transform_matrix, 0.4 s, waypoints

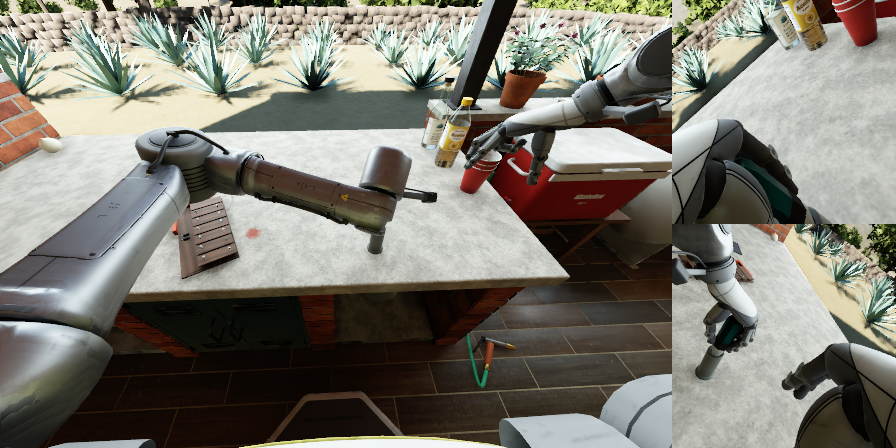R 539 -379 280, 0 0 -100, 64 77 0, 104, tips 9 -10 133, 26 112 135, 7 112 136, -11 43 71. L 559 -147 130, -1 -1 -100, -97 24 1, 26, tips 15 -29 134, 25 -69 135, 6 -72 135, -11 -67 131. Base. Camera 136 -6 551, 69 -3 -72, -4 -100 0
right matrix: -0.765 0.643 -0.003 0.539 0.643 0.765 0.000 -0.379 0.002 -0.002 -1.000 0.280; gripper: 0.104; thumb: 0.009 -0.010 0.133; index: 0.026 0.112 0.135; middle: 0.007 0.112 0.136; ring: -0.011 0.043 0.071
left matrix: -0.239 -0.971 -0.008 0.559 -0.971 0.239 -0.005 -0.147 0.007 0.006 -1.000 0.130; gripper: 0.026; thumb: 0.015 -0.029 0.134; index: 0.025 -0.069 0.135; middle: 0.006 -0.072 0.135; ring: -0.011 -0.067 0.131
base: 0.000 0.000 0.000

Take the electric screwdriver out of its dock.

right matrix: -0.765 0.643 -0.002 0.539 0.643 0.765 0.001 -0.379 0.002 -0.001 -1.000 0.281; gripper: 0.103; thumb: 0.009 -0.010 0.134; ring: -0.011 0.043 0.070
left matrix: -0.244 -0.970 -0.006 0.559 -0.970 0.244 -0.006 -0.145 0.008 0.004 -1.000 0.197; gripper: 0.011; thumb: 0.015 -0.054 0.126; index: 0.023 -0.056 0.131; middle: 0.006 -0.061 0.131
